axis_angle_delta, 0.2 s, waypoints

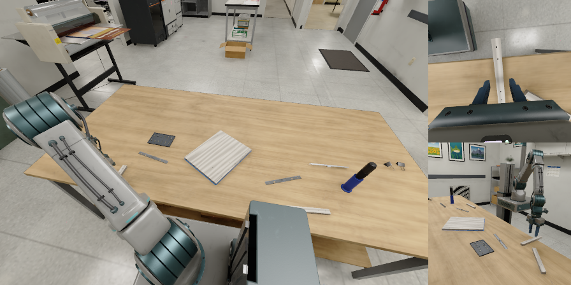R 516 -288 66, -1 0 -100, 100 -3 -1, 42. Base. Head -80 47. Camera -62 71 783, 12 -67 -73, -98 -17 0

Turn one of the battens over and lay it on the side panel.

position: 0.0 0.0 -0.6
base: 0.0 0.0 0.0
